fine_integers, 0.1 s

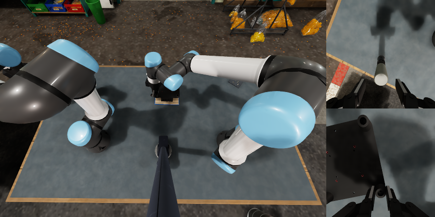R 338 49 143, 0 0 -100, -97 23 0, 23. L 334 713 254, 1 0 -100, -88 -47 -1, 63. Camera -99 1 842, 43 0 -90, 1 -100 0
33808,4877,14337,19492,-24621,42,2322,33447,71330,25374,-26845,16155,-124,6266

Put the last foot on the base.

33910,4778,14137,19492,-24620,42,132,33449,71325,25380,-26846,16157,-128,6265
